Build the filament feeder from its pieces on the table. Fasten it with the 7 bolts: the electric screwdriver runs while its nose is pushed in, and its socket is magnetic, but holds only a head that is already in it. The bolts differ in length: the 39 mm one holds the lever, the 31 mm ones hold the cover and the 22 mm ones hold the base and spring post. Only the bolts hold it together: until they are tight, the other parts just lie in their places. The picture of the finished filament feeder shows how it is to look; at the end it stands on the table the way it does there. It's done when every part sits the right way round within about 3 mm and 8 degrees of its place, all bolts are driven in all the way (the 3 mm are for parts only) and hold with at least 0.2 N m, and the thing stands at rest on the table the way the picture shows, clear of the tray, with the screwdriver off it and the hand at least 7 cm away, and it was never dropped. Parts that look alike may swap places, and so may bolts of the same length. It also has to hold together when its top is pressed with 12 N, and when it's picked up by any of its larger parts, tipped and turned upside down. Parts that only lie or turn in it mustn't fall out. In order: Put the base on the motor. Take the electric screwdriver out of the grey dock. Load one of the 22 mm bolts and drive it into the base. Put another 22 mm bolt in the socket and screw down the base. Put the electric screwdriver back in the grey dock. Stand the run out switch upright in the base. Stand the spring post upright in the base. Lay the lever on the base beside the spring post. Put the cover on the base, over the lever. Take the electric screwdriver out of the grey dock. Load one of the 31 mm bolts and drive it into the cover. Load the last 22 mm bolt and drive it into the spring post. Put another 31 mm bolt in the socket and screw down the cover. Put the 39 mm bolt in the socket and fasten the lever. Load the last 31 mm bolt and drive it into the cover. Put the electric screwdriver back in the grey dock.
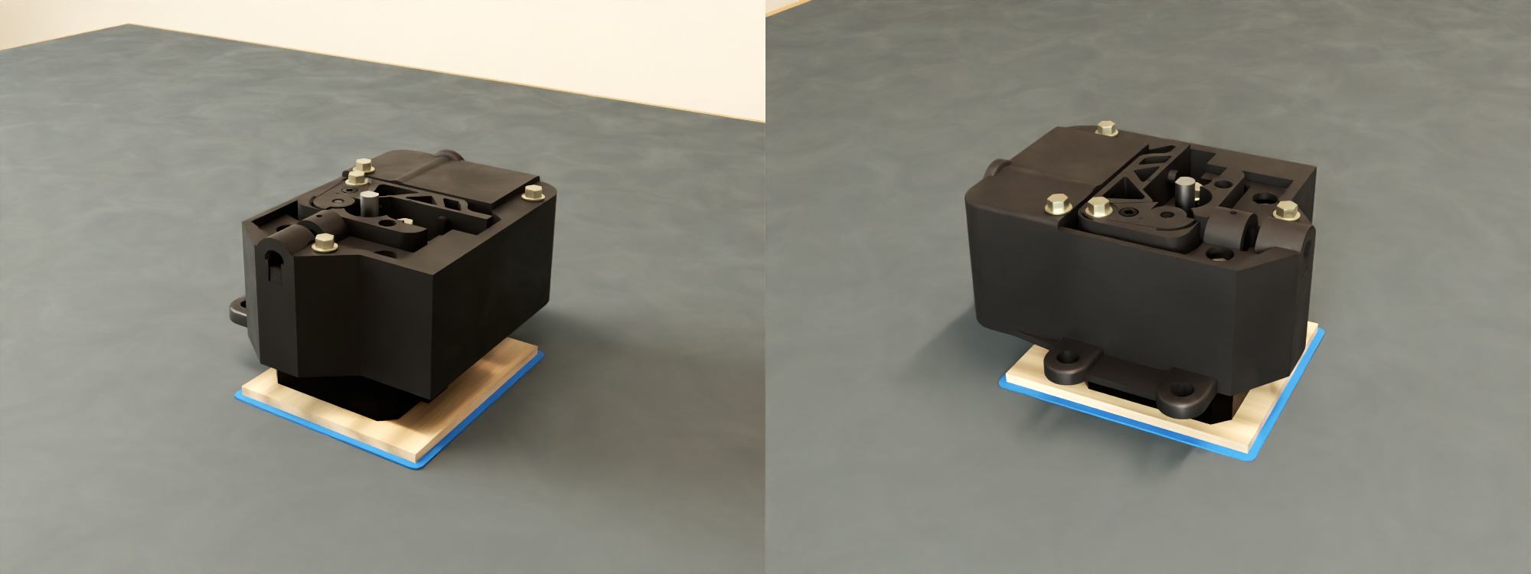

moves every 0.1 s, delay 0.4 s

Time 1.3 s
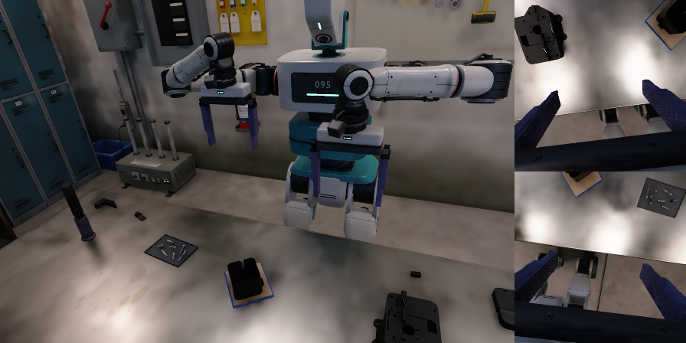C529 R474597462500600500409500541128e428560513 L542611405500600499408500540128e615554420

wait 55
R499500502 L498500500 B500500492
R495500507500502500500 L491500502500502500500 B500500476
R489500515500505500500 L479500505500505500500 B500500459
R486500520500506500500 L472500508500506500500 B500500446
R488500520500506500500 L475500508500506500500 B500500441
R494500514500504500500 L485500506499504500500 B500500444
R499500503 L497500502 B500500454
R503500492500498500500 L508500495500498501500 B500500469
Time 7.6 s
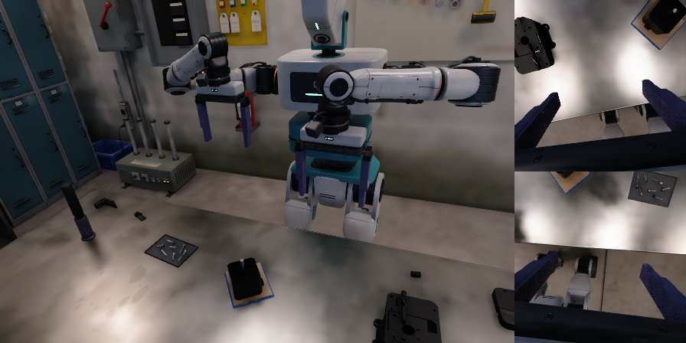C529 R468597471500600500413500550128e426560526 L529611407500600500413500549128e603553416

R507500482501495500500 L518500489500495501500 B500500487
R509500477501494500500 L524500487500494500500
R508500479500495500500 L523500488501495500500
R505500488500496500500 L514500493501496500500
R501500495 L506500498
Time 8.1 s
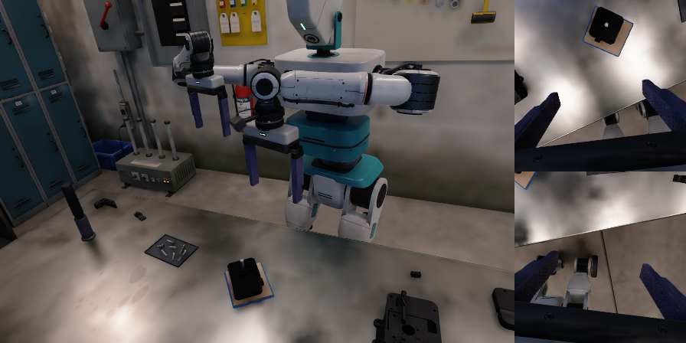C529 R455597494500600499428501569128e427561556 L500611418500600499427501568128e575553412

hold
R500500500
R501500500
hold
hold
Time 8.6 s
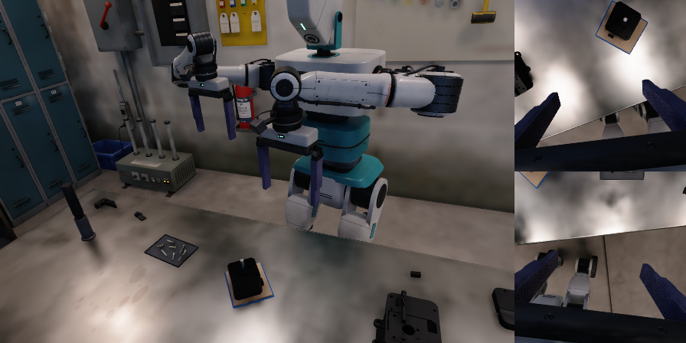C529 R459597486500600500422500563128e428560547 L510611413499600500422500562128e584554409

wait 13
L502497498500499500500
L505494495500498500500
L513494489500496500500
L521498482500495500500
L527505476500495500500
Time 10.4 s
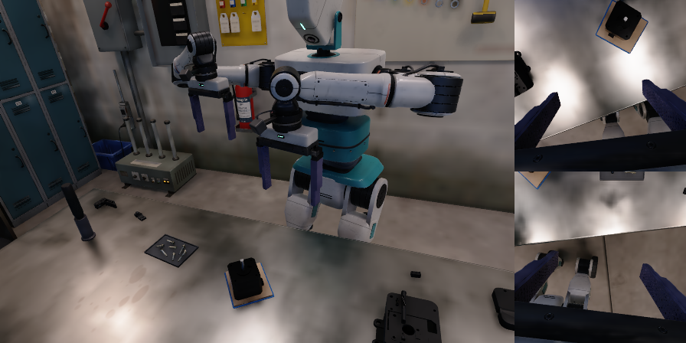C529 R459597486500600500422500563128e428560547 L510611413500600500422500562128e584554409

L531513472500495500500
L533518470501496500500
L533519470501496500500
L532520471500497499500
L531521472499497499500
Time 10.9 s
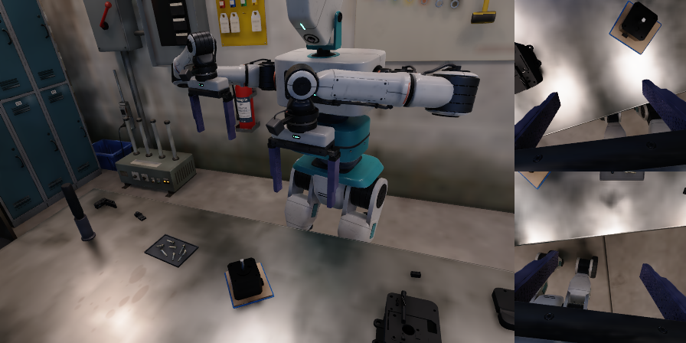C529 R459597486500600500422500563128e428560547 L519610406500600499417500556128e593555408

L532523473499497500500e527508502
L533525473500497500500
L531526474500496500500
L529527474500496499500
L529527474500497499500
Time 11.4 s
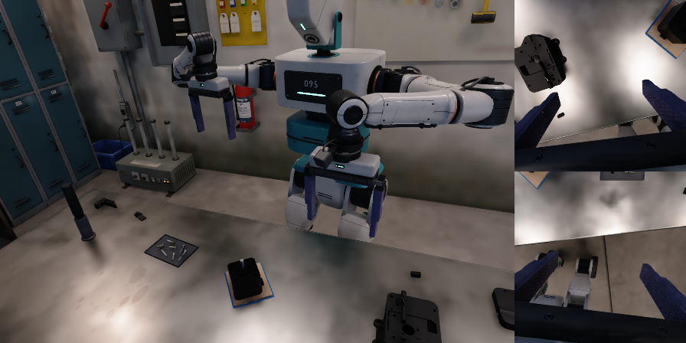C529 R459597486500600500422500563128e428560547 L537621390500600500414500551128e610562407

L530528475499497500500
L528530477499496500500
L526531479500496500500
L521530482500496500500
L516528486499496500500
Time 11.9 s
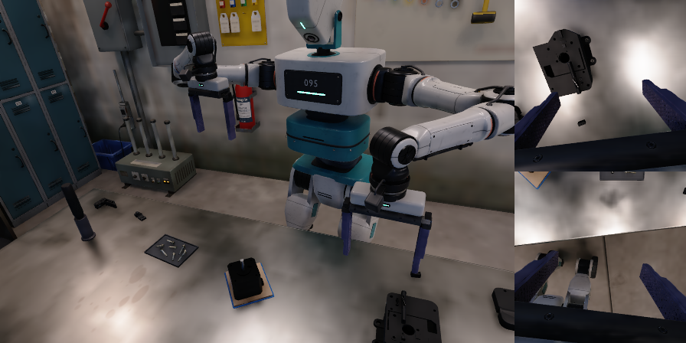C529 R459597486500600500422500563128e428560547 L554634378500600501411500546128e622568410

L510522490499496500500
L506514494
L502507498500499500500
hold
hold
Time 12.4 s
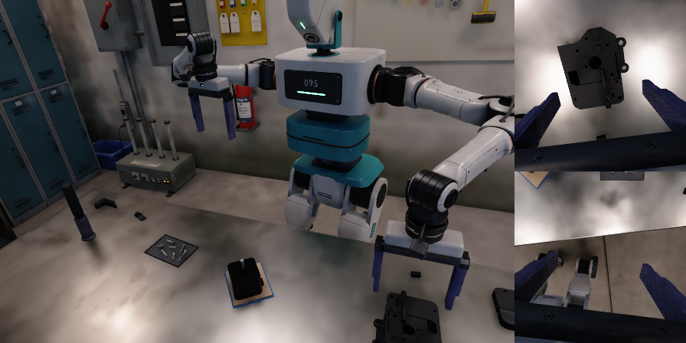C529 R459597486500600500422500563128e428560547 L569652366500600501408500538128e627573411

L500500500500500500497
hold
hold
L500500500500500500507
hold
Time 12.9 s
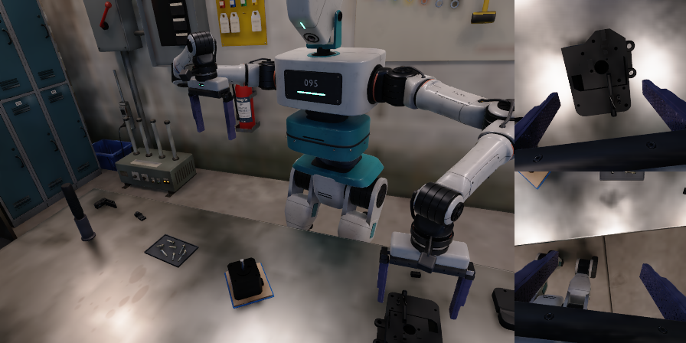C529 R459597486500600500422500563128e428560547 L570656365500600501407500536128e627575411

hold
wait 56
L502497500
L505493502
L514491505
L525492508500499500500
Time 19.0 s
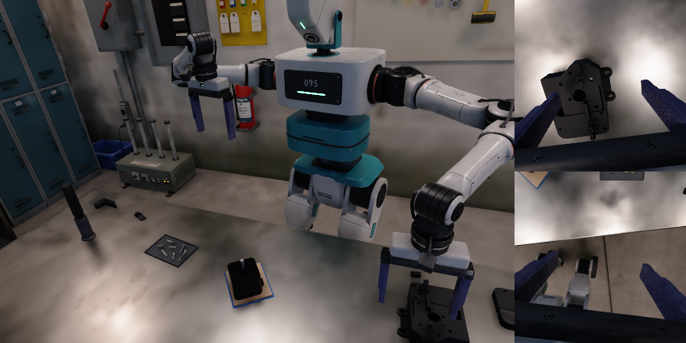C529 R459597486500600500422500563128e428560547 L570656365500600501407500536125e627575411

L530497510
L528504510500499500500
L520508507
L511508504
L505504501
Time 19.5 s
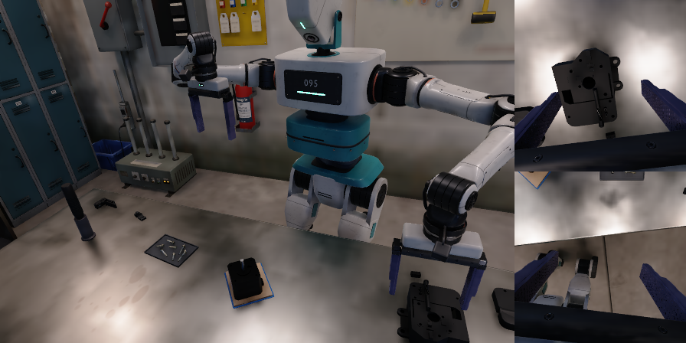C529 R459597486500600500422500563128e428560547 L579653368500600501406500535125e633574414

hold
L500500500
hold
hold
hold
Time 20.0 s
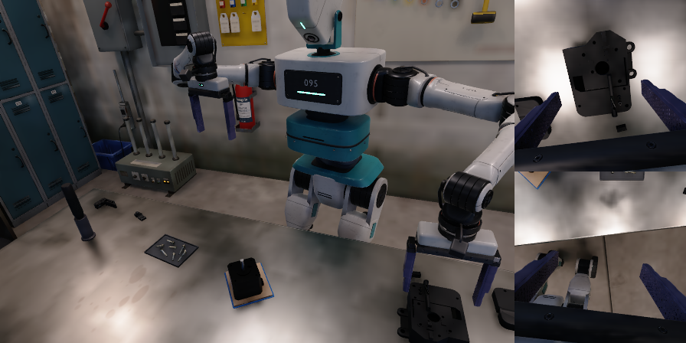C529 R459597486500600500422500563128e428560547 L586656371500600501406500535125e641574419

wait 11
L500501500
L500505500
L499510500500499500500
L499518499
L500525499
L501527500
L500524500
L499518500
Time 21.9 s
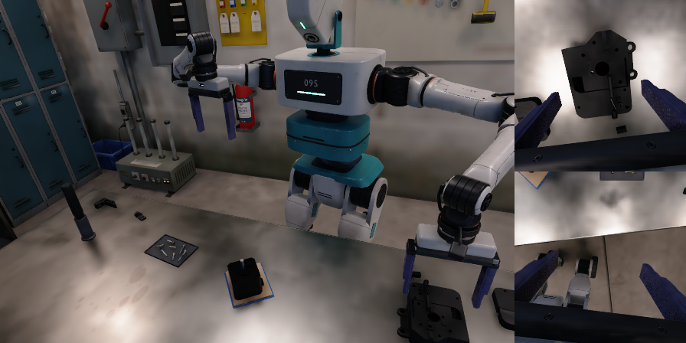C529 R459597486500600500422500563128e428560547 L586658371500600501406500534125e641574419

L499512501e497499498
L500506500
hold
hold
L500500500500500500470
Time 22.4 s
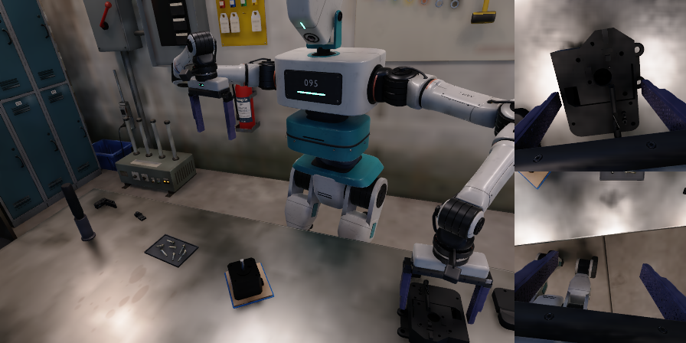C529 R459597486500600500422500563128e428560547 L586670371500600501406500534125e638578417

hold
hold
hold
hold
hold
hold
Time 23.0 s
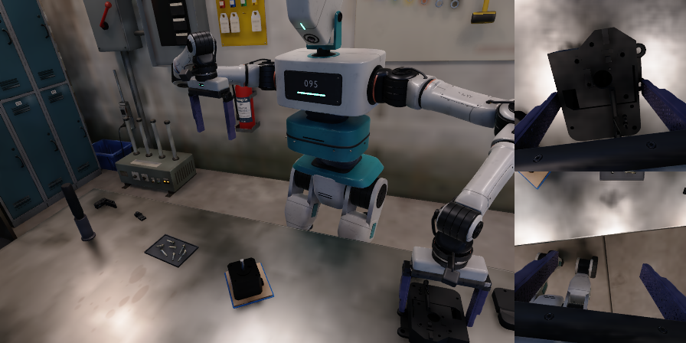C529 R459597486500600500422500563128e428560547 L586672370500600501406500534125e637577417

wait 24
L500499500
L500495500
L500489500
L496481503500497500500
L490475506500493500500
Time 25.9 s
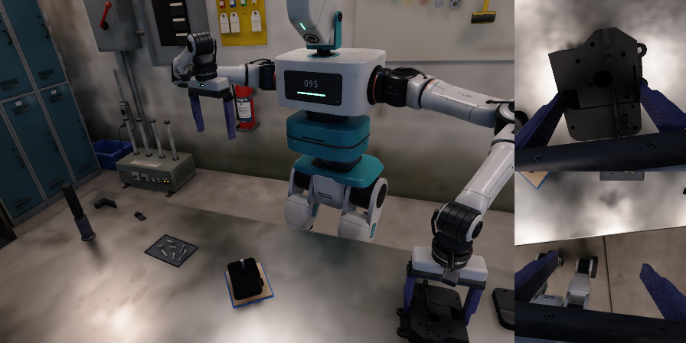C529 R459597486500600500422500563128e428560547 L586672371500600501406500534107e637577417

L478473511500491500500
L467474516500490500500
L460478519500490500500
L457481520501491500500
L457484520501492500500
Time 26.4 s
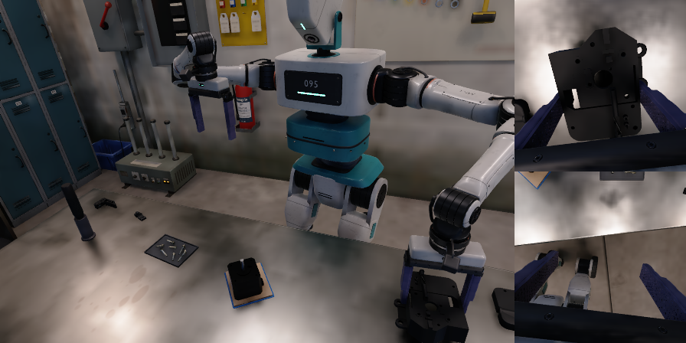C529 R459597486500600500422500563128e428560547 L583663372500600500404500527107e639575417

L457487520500492500500e471494489
L455489521500492500500
L453491522500493501500
L454492522500493501500
L455492521500492500500
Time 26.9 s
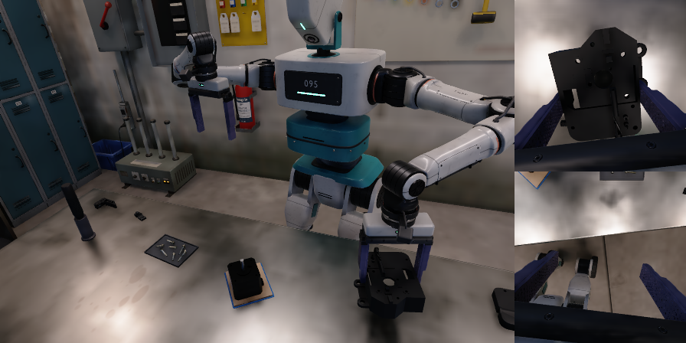C529 R459597486500600500422500563128e428560547 L560653382500600501400500509107e629574412

L455492521500491500500e459495496
Re501503499 L455492521500491501500
L459493518500490501500e462497501
L465495515500489500500
L475496510500491501500
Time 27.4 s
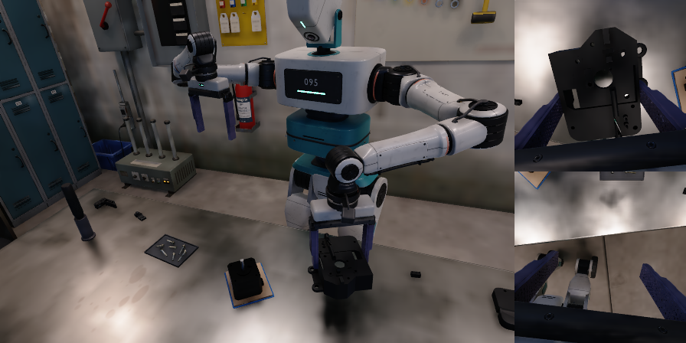C529 R459597486500600500422500563128e428560547 L534648393500600501400501494107e609572406

L488500507500494500500
L496499502500497500500
hold
hold
L500500500
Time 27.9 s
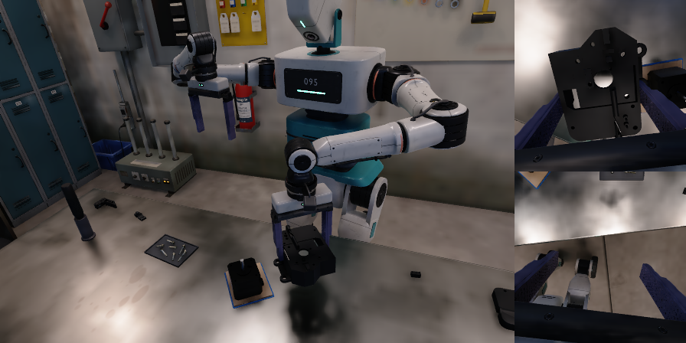C529 R459597486500600500422500563128e428559547 L515645401500600501403500476107e589571406

hold
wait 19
L498499501
L493499503
L484499505
L474499508499499500500
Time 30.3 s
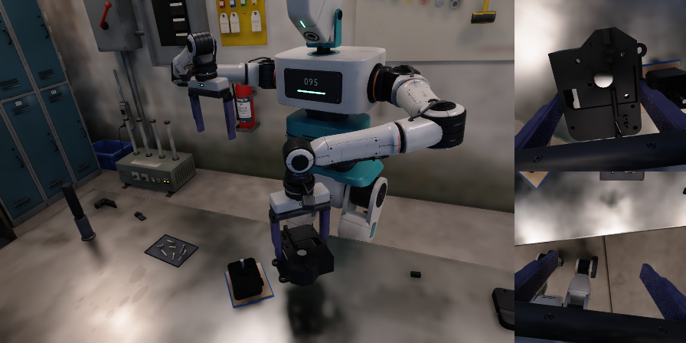C529 R459597486500600500422500563128e428559548 L514645401500600501403500474107e588571406

L466499510
L461498511
L458498511499500501500
L457498511
L459499510
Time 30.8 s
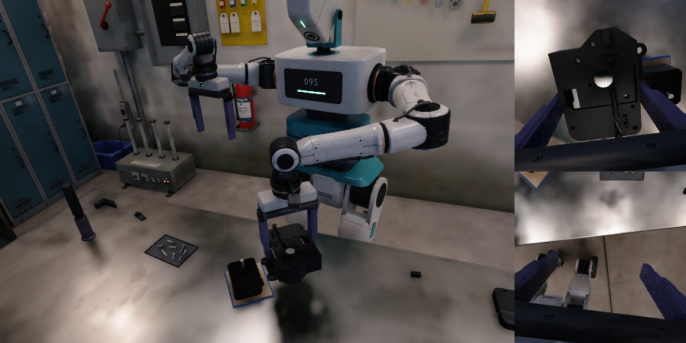C529 R459597486500600500422500563128e428559548 L507645403500600501404501473107e581571408

L463502509498499501500
L472510507
L485520504
L495525501
L499522500
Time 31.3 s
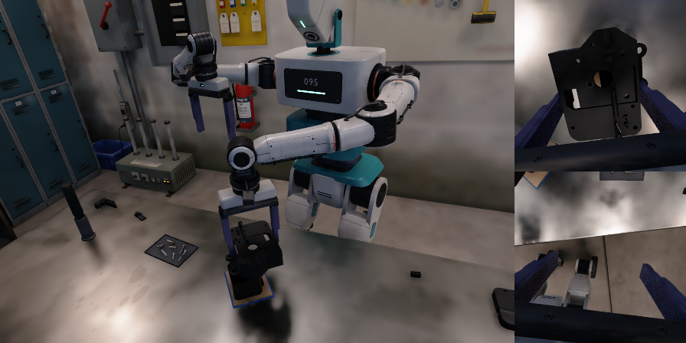C529 R459597486500600500422500563128e428559547 L483645409501600500404501473107e558572417

L500518501500500500500
L500516501
L500513501
L500509501
L500505502
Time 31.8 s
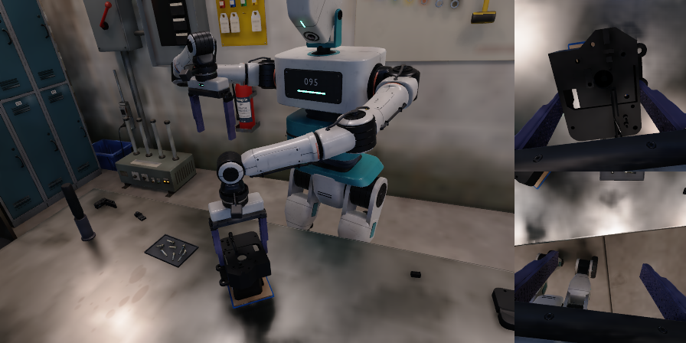C529 R459597486500600500422500563128e428559547 L477656410500600499404500472107e550577423

L500502501
hold
hold
hold
hold
